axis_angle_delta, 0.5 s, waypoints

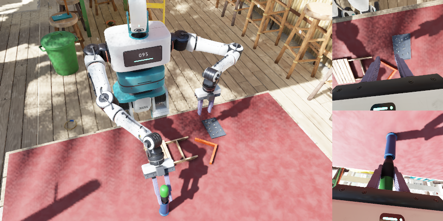R 785 -90 154, 64 0 -77, 0 100 0, 35. L 371 279 166, 0 -1 -100, 0 100 -1, 50. Base. Camera 1231 -249 1186, -66 23 -72, 32 95 1

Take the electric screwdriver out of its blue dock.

right position: -0.2 0.1 8.0; rotation: -0.22 -0.94 -0.28 0.1; gripper: 0.0
left position: 0.0 0.0 0.0
base: 0.0 0.0 0.0
